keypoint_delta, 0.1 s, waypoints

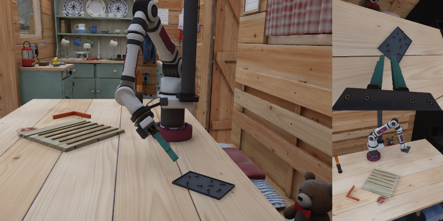R 31 333 850, 63 71 -32, -8 -35 -93, 16. Camera 1149, 1 22 98, 100 -2 0

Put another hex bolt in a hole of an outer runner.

R570510439524482528518498525
